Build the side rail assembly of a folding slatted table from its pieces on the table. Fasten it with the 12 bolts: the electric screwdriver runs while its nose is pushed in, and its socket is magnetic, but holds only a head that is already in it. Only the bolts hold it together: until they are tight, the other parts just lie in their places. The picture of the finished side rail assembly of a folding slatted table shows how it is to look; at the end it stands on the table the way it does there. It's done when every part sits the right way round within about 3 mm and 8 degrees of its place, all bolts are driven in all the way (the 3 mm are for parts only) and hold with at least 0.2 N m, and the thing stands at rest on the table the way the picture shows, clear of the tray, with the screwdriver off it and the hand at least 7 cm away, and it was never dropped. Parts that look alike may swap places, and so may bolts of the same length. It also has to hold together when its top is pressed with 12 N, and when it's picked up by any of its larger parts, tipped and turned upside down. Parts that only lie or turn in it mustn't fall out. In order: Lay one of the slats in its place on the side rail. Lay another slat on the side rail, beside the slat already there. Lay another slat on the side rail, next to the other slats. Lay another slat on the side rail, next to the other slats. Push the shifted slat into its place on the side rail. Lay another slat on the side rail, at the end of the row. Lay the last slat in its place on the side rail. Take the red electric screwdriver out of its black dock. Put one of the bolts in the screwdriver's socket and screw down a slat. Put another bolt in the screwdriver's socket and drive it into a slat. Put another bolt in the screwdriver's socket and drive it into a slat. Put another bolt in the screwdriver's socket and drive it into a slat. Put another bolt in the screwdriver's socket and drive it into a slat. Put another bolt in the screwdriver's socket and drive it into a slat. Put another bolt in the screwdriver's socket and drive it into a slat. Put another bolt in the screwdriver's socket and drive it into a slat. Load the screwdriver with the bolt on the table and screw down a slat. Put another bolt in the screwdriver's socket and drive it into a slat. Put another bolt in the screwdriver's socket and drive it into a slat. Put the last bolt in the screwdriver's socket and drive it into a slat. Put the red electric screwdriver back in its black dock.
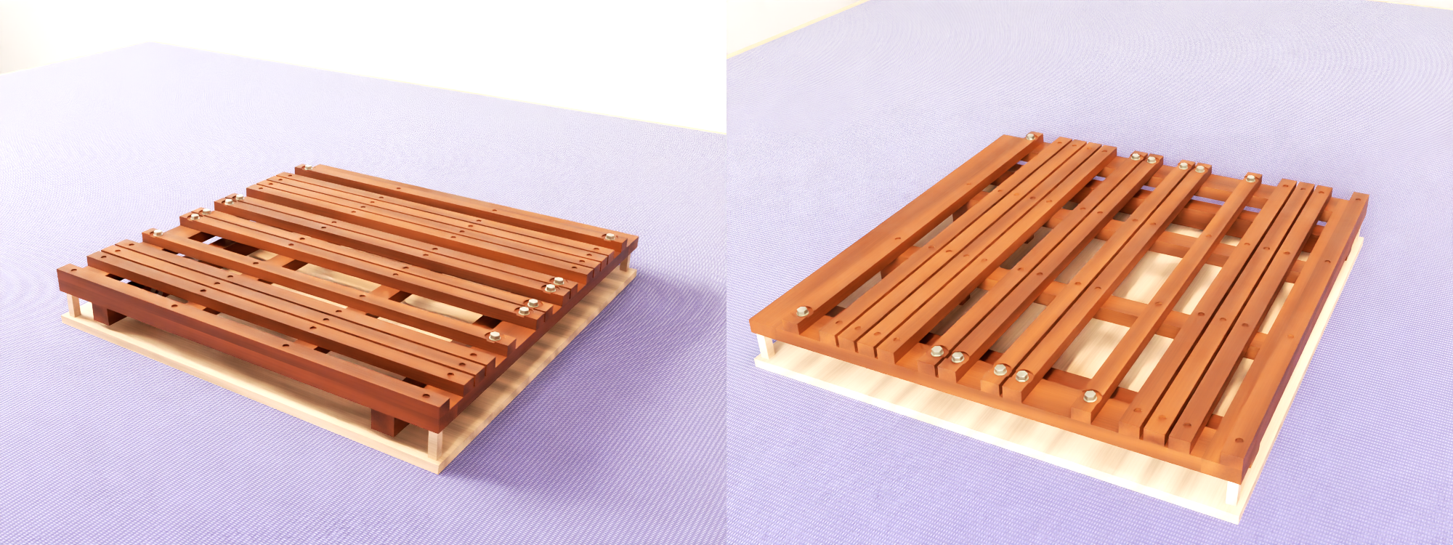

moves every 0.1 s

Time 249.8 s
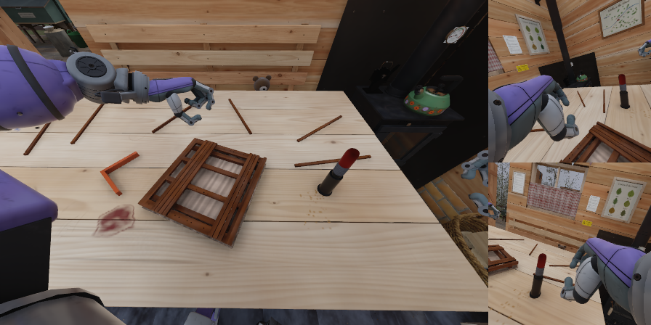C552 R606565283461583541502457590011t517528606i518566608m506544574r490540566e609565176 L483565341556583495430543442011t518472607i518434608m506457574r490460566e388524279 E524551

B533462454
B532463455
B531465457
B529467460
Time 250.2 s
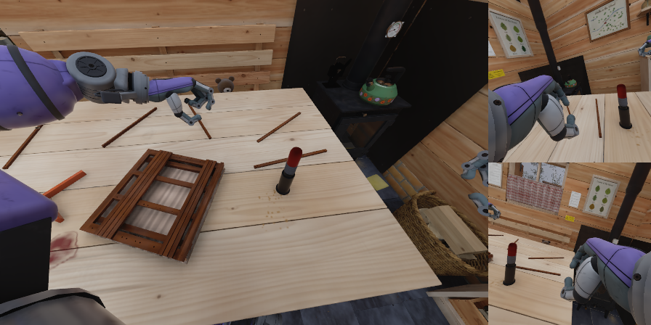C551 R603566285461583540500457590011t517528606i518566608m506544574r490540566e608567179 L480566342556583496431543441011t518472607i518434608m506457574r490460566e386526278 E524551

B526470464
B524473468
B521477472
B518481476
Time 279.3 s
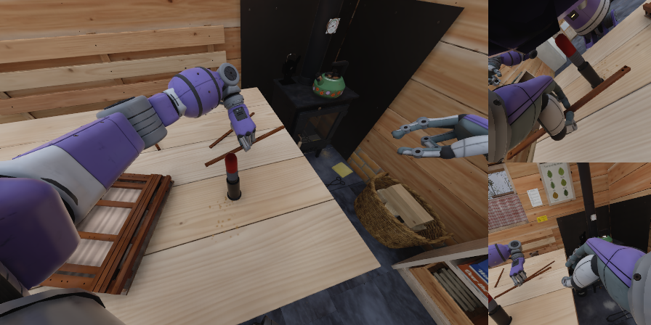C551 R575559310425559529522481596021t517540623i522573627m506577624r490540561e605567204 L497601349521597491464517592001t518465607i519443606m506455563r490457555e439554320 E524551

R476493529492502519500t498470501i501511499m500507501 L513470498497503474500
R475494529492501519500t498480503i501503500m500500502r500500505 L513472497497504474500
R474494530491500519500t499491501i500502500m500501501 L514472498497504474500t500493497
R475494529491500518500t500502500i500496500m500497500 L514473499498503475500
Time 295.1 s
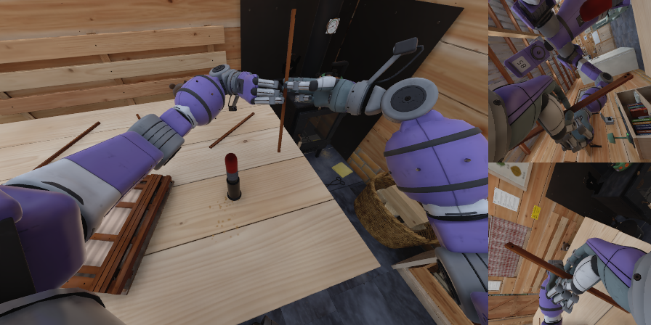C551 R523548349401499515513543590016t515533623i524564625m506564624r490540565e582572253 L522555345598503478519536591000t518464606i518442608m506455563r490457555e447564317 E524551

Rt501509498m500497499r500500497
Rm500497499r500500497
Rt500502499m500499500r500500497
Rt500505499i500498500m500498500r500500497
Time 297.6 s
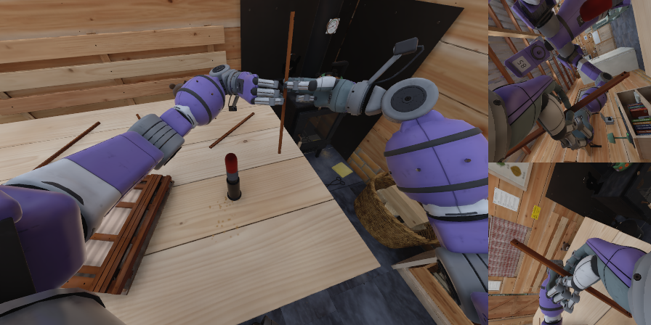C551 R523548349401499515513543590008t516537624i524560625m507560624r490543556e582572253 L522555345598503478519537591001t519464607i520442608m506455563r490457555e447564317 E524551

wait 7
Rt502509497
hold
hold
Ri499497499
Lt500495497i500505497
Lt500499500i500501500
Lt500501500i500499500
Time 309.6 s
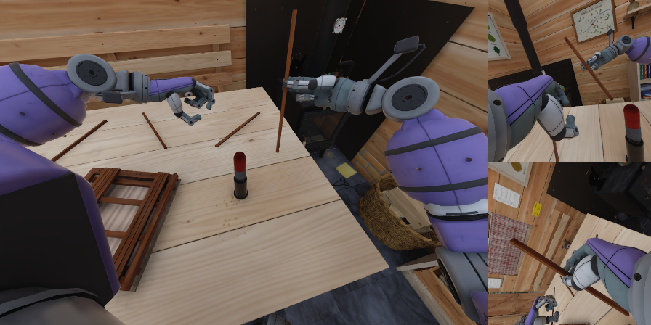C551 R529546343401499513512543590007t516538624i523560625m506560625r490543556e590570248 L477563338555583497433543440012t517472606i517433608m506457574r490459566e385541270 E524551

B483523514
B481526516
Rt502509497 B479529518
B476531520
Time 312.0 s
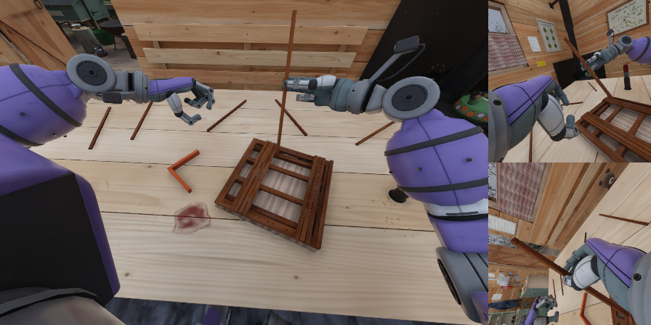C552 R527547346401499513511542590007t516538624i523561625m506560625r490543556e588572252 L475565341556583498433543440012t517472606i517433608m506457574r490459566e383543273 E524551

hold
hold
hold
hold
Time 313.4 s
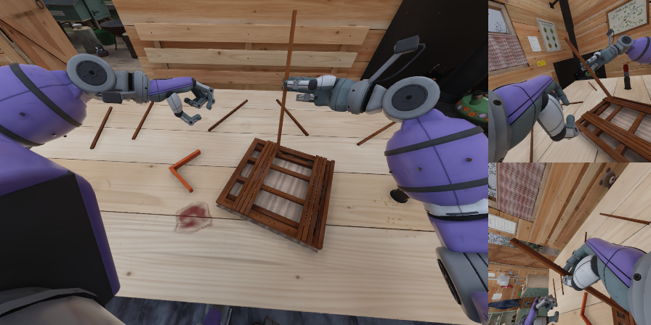C551 R525546346401499514512543590007t516538624i523560625m506560625r490543556e586570251 L473564341555583497432543440012t517472606i517433608m506457574r490459566e381542274 E524551

hold
R500501499501500499500
R500504497505500495500
R499508495510500490500
R499511492514499486500
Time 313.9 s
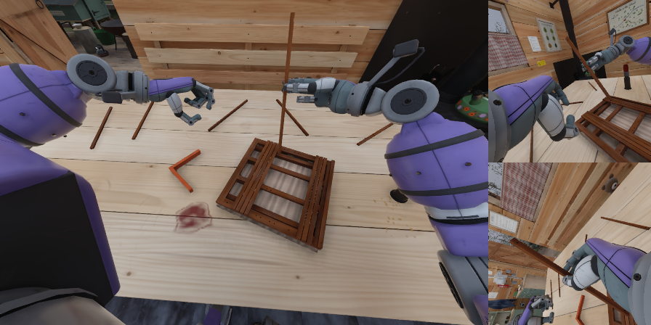C551 R525548345401505514515535592007t516538624i523560625m506560625r490543556e586571250 L473564341555583497432543440012t517472606i517433608m506457574r490459566e381542274 E524551

R498513490516498483500
R499514490517497482500t501509497
R498514490517496482500
R497514489516495482500
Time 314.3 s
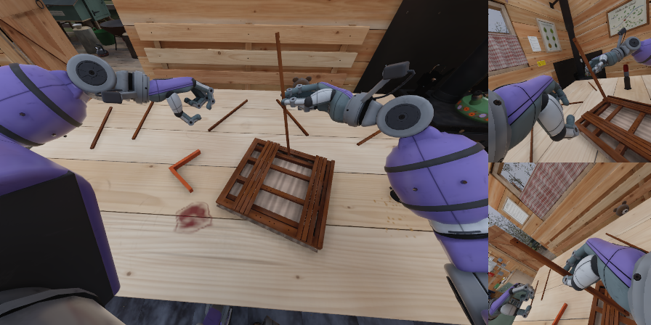C551 R524555341405527514516507598007t516538624i523560625m506560625r490543556e588573246 L473564341555583497432543440012t517472606i517433608m506457574r490459566e381542274 E524551

R498515489516494482500
R498514490516493483500
R497514490515492483500
R497514490514492483500
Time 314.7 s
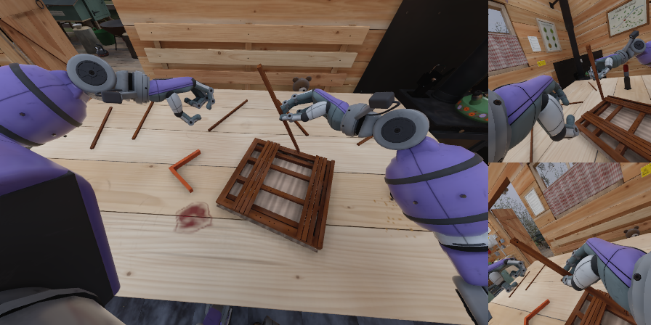C551 R524562337413548514505481598007t516538624i523560625m506560625r490543556e590574242 L473564341555583497432543440012t517472606i517433608m506457574r490459566e381542274 E524551

R497514490513491483500
R497514490513490483500
R497514490512489483500
R497514491512488483500
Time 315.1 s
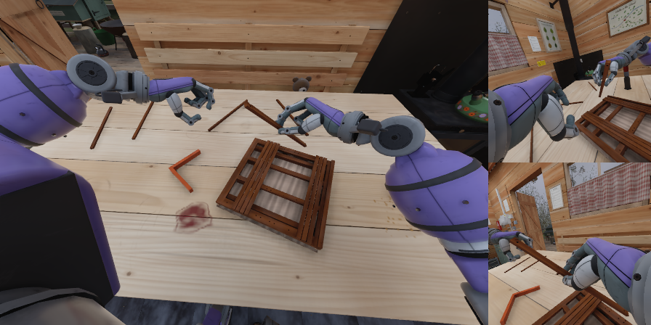C551 R523568332425565513485464592007t516538624i523560625m506560625r490543556e592574241 L473564341555583497432543440012t517472606i517433608m506457574r490459566e381542274 E524551

R496514491511487483500
R496514491510487483500
R497514491510486483500
R497515491509485483500t502509497
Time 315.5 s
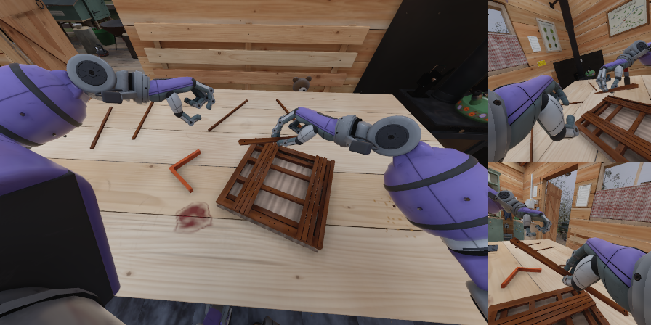C551 R522574329439579512461458582007t516538624i523560625m506560625r490543556e593572242 L473564341555583497432543440012t517472606i517433608m506457574r490459566e381542274 E524551

R497514491508485483500
R496514491508484483500
R496515491507483483500
R496517491506482482500e500488512
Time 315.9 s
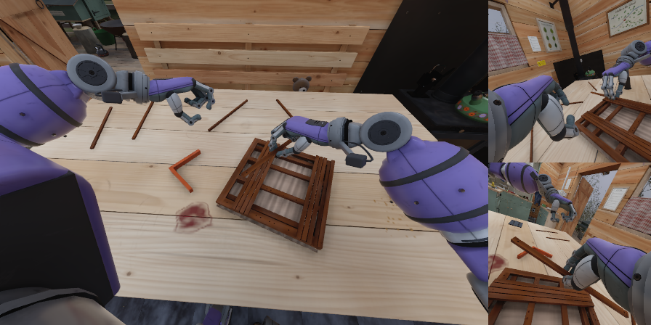C551 R521582324461591510431463562007t516538624i523561625m506560625r490543556e593569245 L473564341555583497432543440012t517472606i517433608m506457574r490459566e381542274 E524551

R496519491504483483500
R497526492503485485500
R498531494502488489500
R499530496501494494500
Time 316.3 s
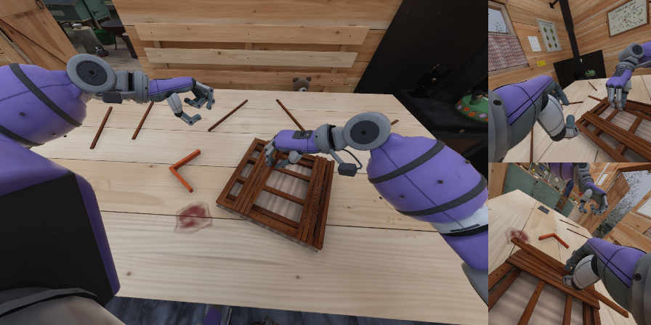C551 R521592321479597509413477543007t516538624i523561625m506560625r490543556e591567248 L473564341555583497432543440012t517472606i517433608m506457574r490459566e381542274 E524551

R500528497500497497500
R500525498
R500524499
R500521500
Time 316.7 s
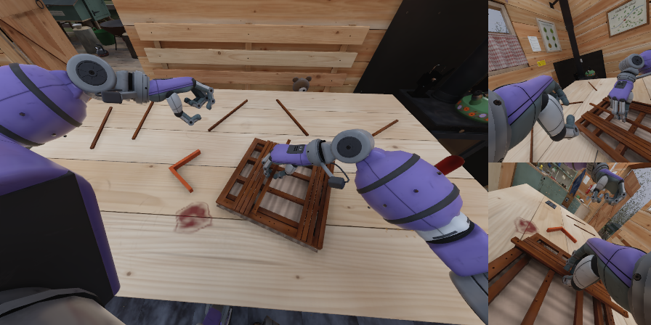C551 R521604320481598508411480541007t516538624i523561625m506560625r490543556e590571246 L473564341555583497432543440012t517472606i517433608m506457574r490459566e381542274 E524551

R500515500
R500508500t500510497
hold
hold
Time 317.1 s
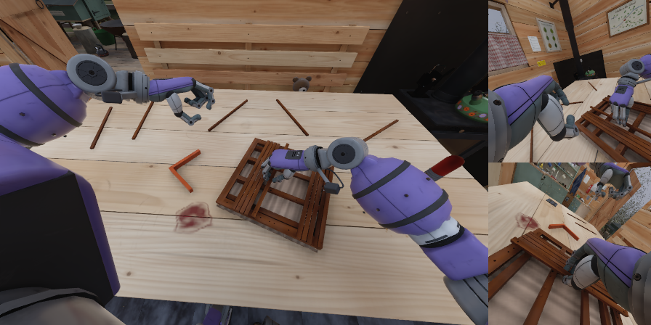C551 R521608320481598508411479541007t516538624i523561625m506560625r490543556e589573246 L473564341555583497432543440012t517472606i517433608m506457574r490459566e381542274 E524551

hold
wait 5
Rt501509496
hold
hold
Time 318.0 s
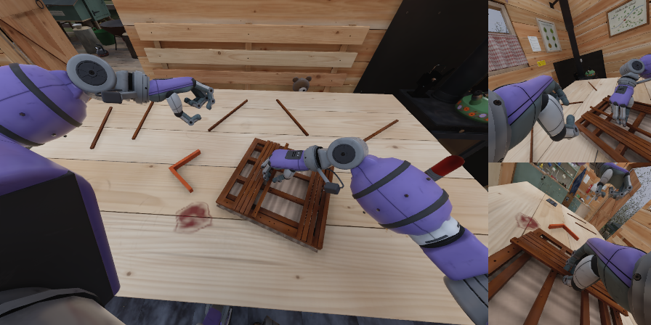C551 R521608320481598508411479541007t516538623i523561625m506560625r490543556e589573245 L473564341555583497432543440012t517472606i517433608m506457574r490459566e381542274 E524551

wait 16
Rm500495498
hold
hold
hold
Rt502509497
hold
hold
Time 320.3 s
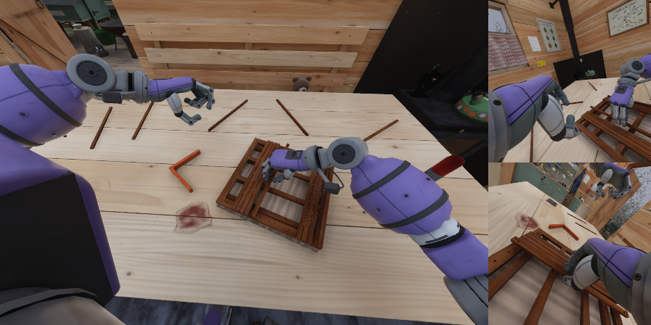C551 R521608320481598508411479541007t516538623i523561625m507560625r490543556e589573245 L473564341555583497432543440012t517472606i517433608m506457574r490459566e381542274 E524551

Rt501509497
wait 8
Rt500509497
hold
hold
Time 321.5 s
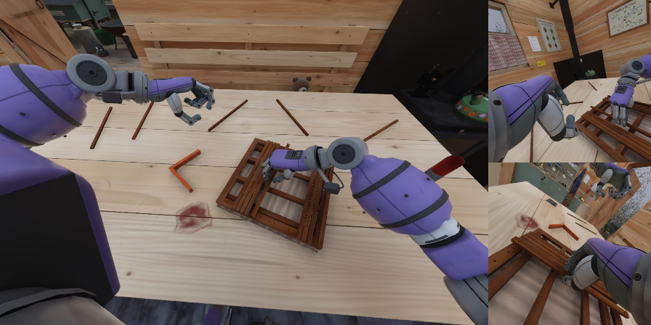C551 R521608320481598508411479541007t516538623i523560625m507560625r490543556e589573245 L473564341555583497432543440012t517472606i517433608m506457574r490459566e381542274 E524551

hold
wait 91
Rt501508498
hold
hold
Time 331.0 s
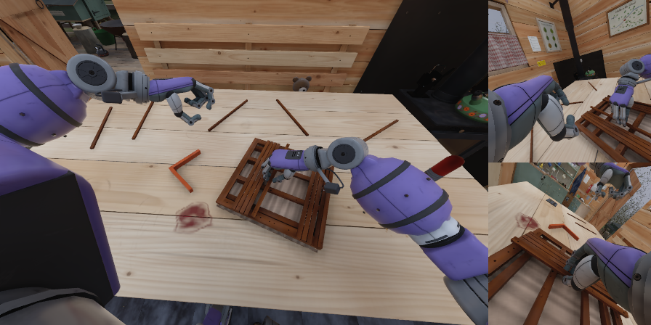C551 R521608320481598508411479541007t516538624i523560625m507560625r490543556e589573245 L473564341555583497432543440012t517472606i517433608m506457574r490459566e381542274 E524551

Rt501509497
hold
hold
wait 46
Rt500509497
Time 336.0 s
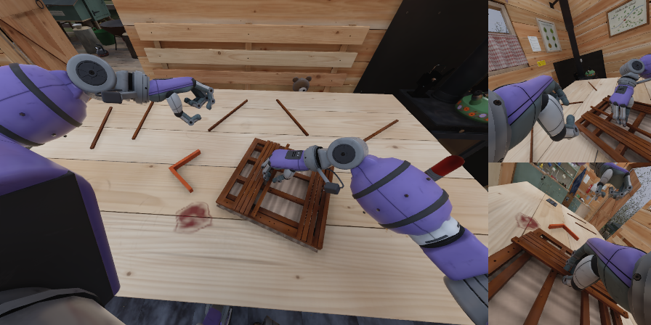C551 R521608320481598508411479541007t516538624i523560625m507560625r490543556e589573245 L473564341555583497432543440012t517472606i517433608m506457574r490459566e381542274 E524551

hold
hold
hold
hold
Rt501509497
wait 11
Ri499496499
hold
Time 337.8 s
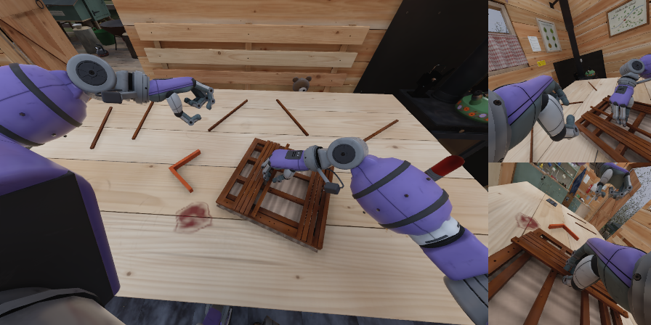C551 R521608320481598508411479541007t516538624i523560625m507560625r490543556e589573245 L473564341555583497432543440012t517472606i517433608m506457574r490459566e381542274 E524551

hold
hold
hold
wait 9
R501501500501498501500
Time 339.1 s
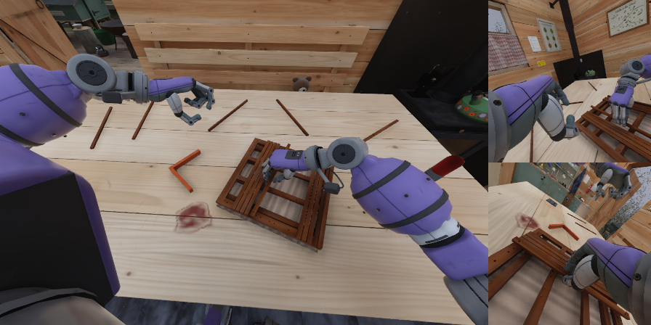C551 R521608320481598508411479541007t516538624i523561625m507560625r490543556e589573245 L473564341555583497432543440012t517472606i517433608m506457574r490459566e381542274 E524551

R502503499501495503500
R502505499501496503500
R501505500
R500504500t500509497
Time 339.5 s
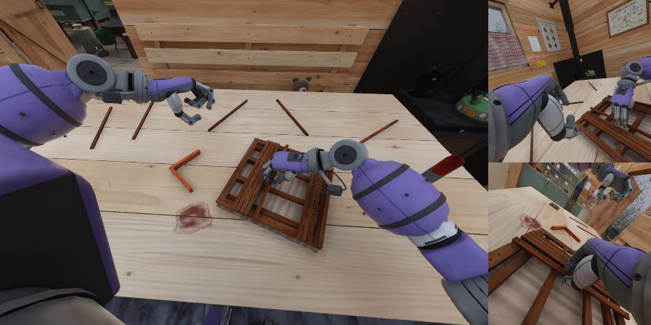C551 R521610320478597509410476537007t516538624i523561625m507560625r490543556e588574245 L473564341555583497432543440012t517472606i517433608m506457574r490459566e381542274 E524551

R500503500
R500503500
hold
R500502500
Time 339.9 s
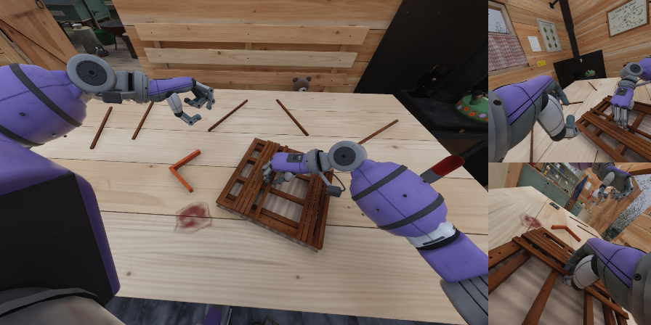C551 R521610320478597509410476537007t516538624i523561625m507560625r490543556e588575245 L473564341555583497432543440012t517472606i517433608m506457574r490459566e381542274 E524551

R500501500
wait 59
Rt501509497
hold
hold
hold
hold
hold
hold
hold
hold
hold
hold
hold
hold
hold
hold
R500500500
R499499500
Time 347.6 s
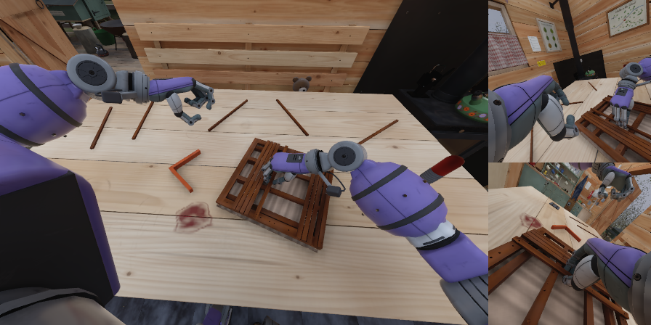C551 R521610320478597508410476537007t516538624i523561625m507560625r490543556e588575245 L473564341555583497432543440012t517472606i517433608m506457574r490459566e381542274 E524551

R499497501
R500497501
R500497500t500509497
hold
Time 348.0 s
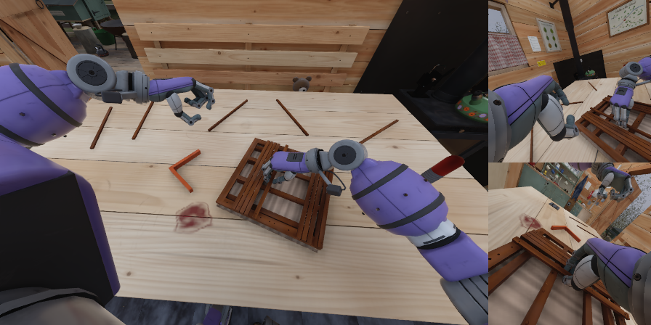C551 R521610320478597508410476537007t516538624i523561625m507560625r490543556e588574245 L473564341555583497432543440012t517472606i517433608m506457574r490459566e381542274 E524551

hold
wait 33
R500500500500499500500
hold
R500501501500498500500
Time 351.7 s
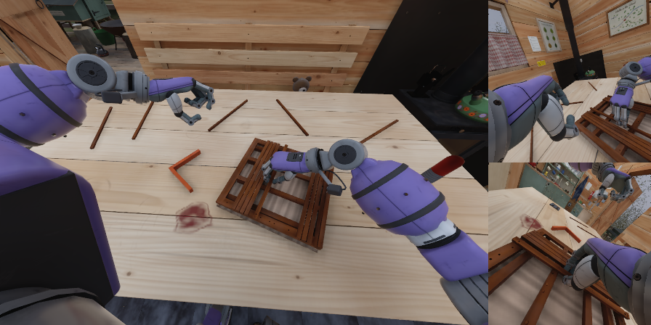C551 R521609320478597508410476536007t516538624i523561625m507560625r490543556e588574245 L473564341555583497432543440012t517472606i517433608m506457574r490459566e381542274 E524551

R500502501
R500503500
R500503499
hold
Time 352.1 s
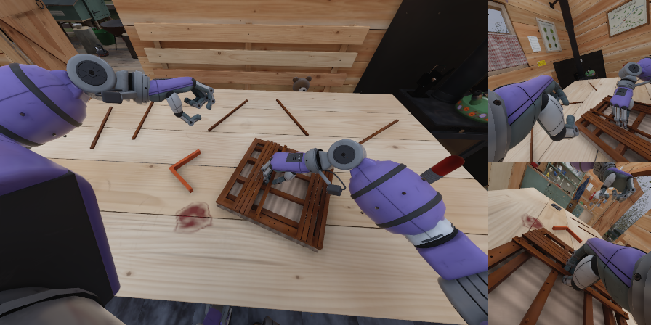C551 R521610320477597508409476535007t516538624i523561625m507560625r490543556e588574245 L473564341555583497432543440012t517472606i517433608m506457574r490459566e381542274 E524551

R500501500
hold
hold
hold
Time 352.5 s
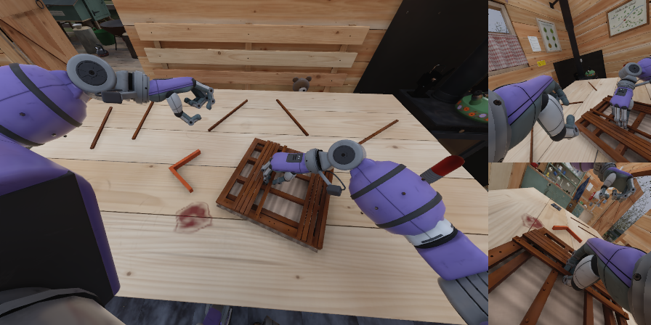C551 R521611320477597508409476535007t516538624i523561625m507560625r490543556e588575245 L473564341555583497432543440012t517472606i517433608m506457574r490459566e381542274 E524551

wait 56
Ri500496499
hold
hold
hold
hold
hold
hold
hold
hold
hold
hold
Ri499495499
hold
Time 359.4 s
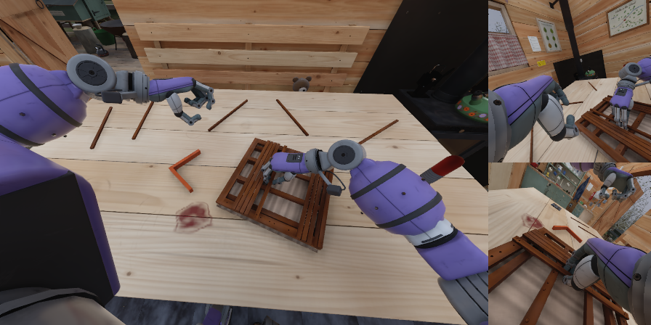C551 R521611320477597508409476535007t516538624i523561626m507560625r490543556e588575245 L473564341555583497432543440012t517472606i517433608m506457574r490459566e381542274 E524551

hold
Rt501509497
Rt500505498i500497499m500497499
Rt500501500i500499500m500499500
Rt500499500i500501500m500501500
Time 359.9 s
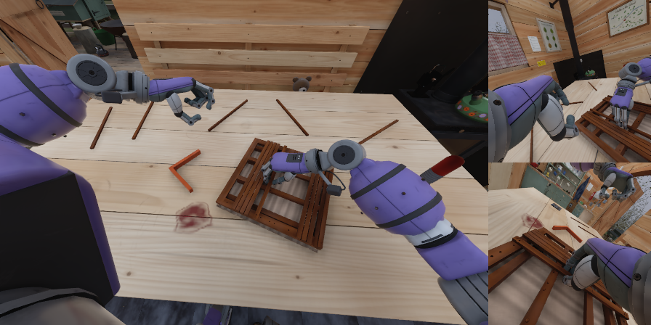C551 R521611320477597508409476535008t516538624i523561626m507560625r490543556e588575245 L473564341555583497432543440012t517472606i517433608m506457574r490459566e381542274 E524551

R500500500t500498500i500502500m500501500
Rt500500499i500500499
R501499500t500499500i500501500
Rt500498500i500502500m500502499
